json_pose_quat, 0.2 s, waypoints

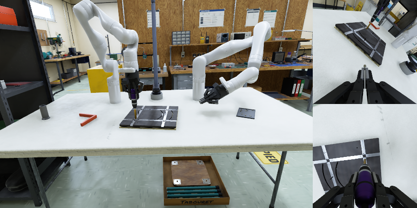R 442 -115 161, 1 0 -100, -27 -96 0, 31. L 358 296 88, 0 -88 -47, -80 -29 53, 1. Camera 1373 41 430, -94 -3 -33, -2 100 -4
{"right": {"position": [0.442, -0.115, 0.161], "rotation": [0.000, -0.991, 0.137, -0.004], "gripper": 0.031}, "left": {"position": [0.358, 0.296, 0.088], "rotation": [0.460, 0.769, -0.380, 0.228], "gripper": 0.001}}

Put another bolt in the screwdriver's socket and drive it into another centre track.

{"right": {"position": [0.441, -0.116, 0.157], "rotation": [-0.001, -0.990, 0.138, -0.002], "gripper": 0.021}, "left": {"position": [0.357, 0.274, 0.087], "rotation": [0.465, 0.696, -0.454, 0.306], "gripper": 0.000}}
